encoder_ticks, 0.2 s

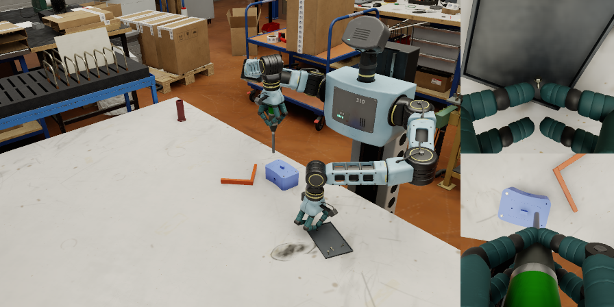R joints 109 40 -77 103 -69 110 -32, 415 -141 262, -2 1 -100, 17 -99 -1, 0, tips 20 -5 125, 19 5 126, -19 11 129, -19 -15 130. L joints 81 37 -89 86 -96 84 50, 523 160 3, 0 -3 -100, 100 0 0, 4, tips 19 10 109, 19 -10 109, -19 -10 109, -19 10 109. Torso joints 562. Base. Camera 1352 833 929, -52 -69 -51, -78 63 -6
3285,2508,1169,3215,1268,3305,1684,0,20,-5,125,19,5,126,-19,11,129,-19,-15,130,2973,2468,1033,3032,959,3002,2614,4,19,10,109,19,-10,109,-19,-10,109,-19,10,109,562,0,0,2048

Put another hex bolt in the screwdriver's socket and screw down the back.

3286,2507,1169,3215,1268,3306,1685,0,18,10,117,19,-22,107,-19,-23,104,-19,22,104,2967,2468,1030,3029,955,2994,2608,4,19,10,109,19,-10,109,-19,-10,109,-19,10,109,562,0,0,2048
